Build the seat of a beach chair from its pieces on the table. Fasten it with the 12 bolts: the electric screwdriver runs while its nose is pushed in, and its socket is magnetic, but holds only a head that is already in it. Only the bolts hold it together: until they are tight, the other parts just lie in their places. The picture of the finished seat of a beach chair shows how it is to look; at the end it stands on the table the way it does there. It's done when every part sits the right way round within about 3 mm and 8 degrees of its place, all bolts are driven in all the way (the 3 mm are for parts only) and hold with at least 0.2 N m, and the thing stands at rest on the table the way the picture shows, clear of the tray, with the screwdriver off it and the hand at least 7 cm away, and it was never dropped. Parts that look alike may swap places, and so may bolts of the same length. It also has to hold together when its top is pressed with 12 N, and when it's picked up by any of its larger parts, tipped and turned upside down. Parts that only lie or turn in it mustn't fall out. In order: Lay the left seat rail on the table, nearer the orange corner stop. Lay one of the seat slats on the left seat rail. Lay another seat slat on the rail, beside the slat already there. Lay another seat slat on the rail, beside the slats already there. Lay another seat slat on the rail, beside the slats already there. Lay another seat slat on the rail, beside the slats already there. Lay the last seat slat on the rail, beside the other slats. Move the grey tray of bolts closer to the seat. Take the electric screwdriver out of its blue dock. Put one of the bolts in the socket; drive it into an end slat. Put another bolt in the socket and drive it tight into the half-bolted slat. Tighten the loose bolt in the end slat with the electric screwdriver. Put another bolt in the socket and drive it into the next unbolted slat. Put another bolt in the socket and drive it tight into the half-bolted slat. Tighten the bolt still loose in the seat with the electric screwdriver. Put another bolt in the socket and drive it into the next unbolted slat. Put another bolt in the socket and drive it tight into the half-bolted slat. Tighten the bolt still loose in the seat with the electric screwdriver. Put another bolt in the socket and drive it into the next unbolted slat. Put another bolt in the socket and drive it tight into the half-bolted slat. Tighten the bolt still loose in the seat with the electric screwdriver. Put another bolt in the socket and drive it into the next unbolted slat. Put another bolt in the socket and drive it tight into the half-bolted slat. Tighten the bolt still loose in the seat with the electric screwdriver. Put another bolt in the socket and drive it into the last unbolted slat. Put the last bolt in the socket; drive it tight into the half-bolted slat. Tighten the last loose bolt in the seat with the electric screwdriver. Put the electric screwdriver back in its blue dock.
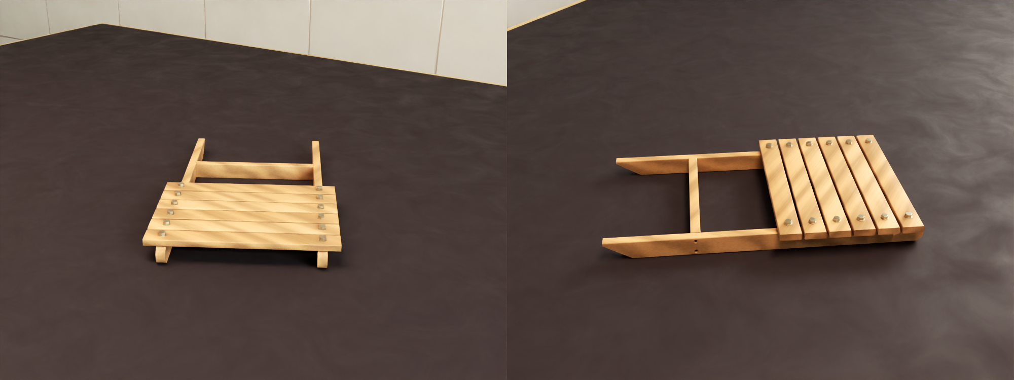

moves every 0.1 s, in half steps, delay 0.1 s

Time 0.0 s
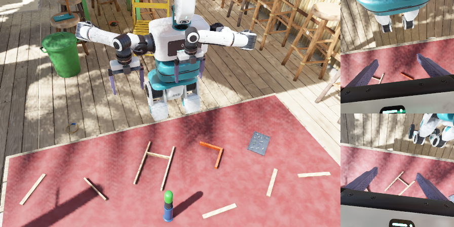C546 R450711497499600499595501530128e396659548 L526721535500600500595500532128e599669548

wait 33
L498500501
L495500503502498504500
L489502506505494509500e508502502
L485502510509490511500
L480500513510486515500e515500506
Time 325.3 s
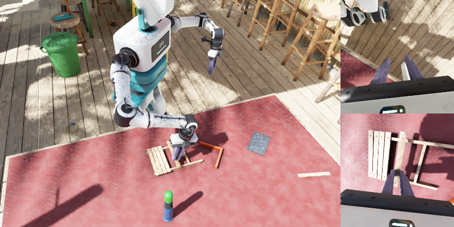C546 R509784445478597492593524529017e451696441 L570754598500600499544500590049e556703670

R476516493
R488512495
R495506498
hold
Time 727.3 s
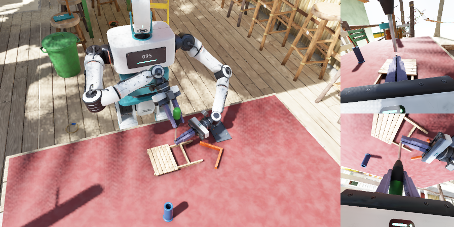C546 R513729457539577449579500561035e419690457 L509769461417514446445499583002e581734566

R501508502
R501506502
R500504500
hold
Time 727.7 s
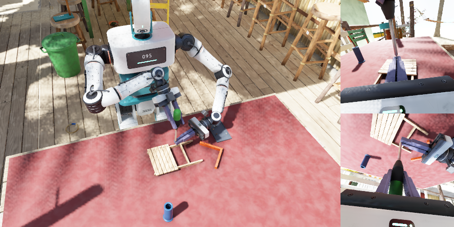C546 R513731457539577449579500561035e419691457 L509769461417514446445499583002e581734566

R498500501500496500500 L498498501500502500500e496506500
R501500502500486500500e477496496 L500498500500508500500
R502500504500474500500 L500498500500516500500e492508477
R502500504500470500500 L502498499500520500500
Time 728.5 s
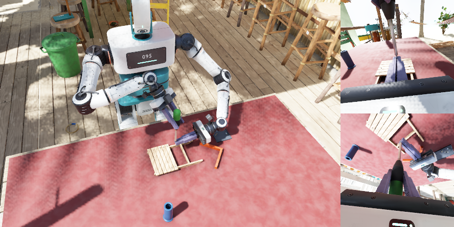C546 R514731459553576464556500583035e408692456 L509769461407514465465500594002e579735557

R503500505502468499500 L500498500500524500500
R501500506502468499500e467498502 L499498498500524500500
R501500506500468500500 L497498499500524500500
R502498508500468500500 L500500500500524500500
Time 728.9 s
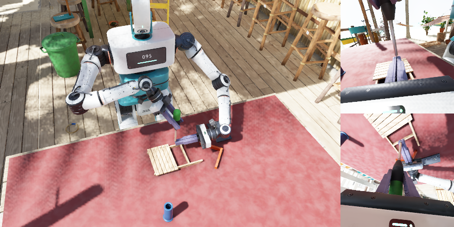C546 R514732460560577478534501594035e401692456 L509768461402515484483499599002e575735545

R501500506502468499500 L500502500500524500500
R500500504502476499500 L500502500500520500500
R499498503502488499500 L500500500500516500500
R500498504500496500500
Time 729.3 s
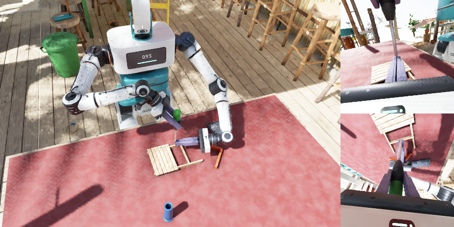C546 R514732461564577491514500599035e398693457 L509769461401514500500500600001e569733532

R501498502
L500500500500500500500
hold
hold
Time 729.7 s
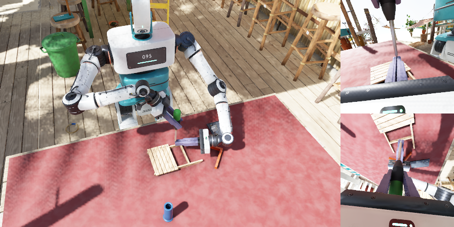C546 R514732461564577491513500599035e398693457 L509769461401514503503500600002e567732529

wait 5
R498498501502500499500
R500498500502506499500 L499500498500494500500
R499498498502516499500 L500500500500486500500
R499498498502524499500 L500500500500480500500
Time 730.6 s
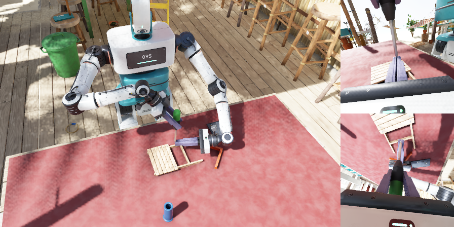C546 R514732461563577489517500599035e398693457 L509769461401514500500499600002e567732530

R498498496501528502500 L500500500500476500500
R500496496500532500500 L500498500500474500500e533504560
R498498496502534499500 L502500499500474500500
R498498496502532499500 L500500500500474500500
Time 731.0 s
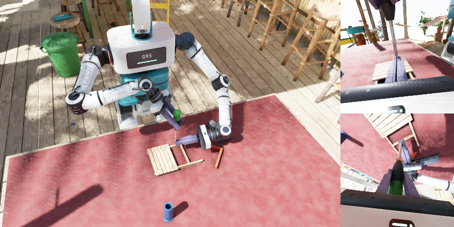C546 R514732460559577475538500592035e401692456 L509768461403515482482500598001e574734543

R498498496500532500500 L500500500500474500500
R498496496500532500500 L502498499500476500500
R498498496500532500500 L500500500500476500500
R495498496502532499500 L500500500498474501500
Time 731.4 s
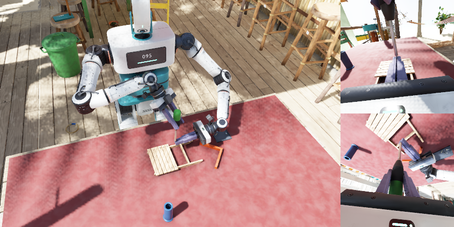C546 R514732458551577462560500580035e408692456 L509768461408515464463500593002e578735555

R496498497502532499500e538490502 L500500500499474503500
R496498497499530498500 L500500500501478502500e502506538
R497500499500524500500 L500500500500484500500
R497500499502516499500 L500500500500492500500
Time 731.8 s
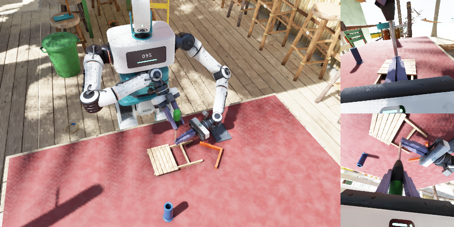C546 R513732457541577451576500565035e417690457 L509769461416515448447499585002e579735566

hold
hold
hold
hold
hold
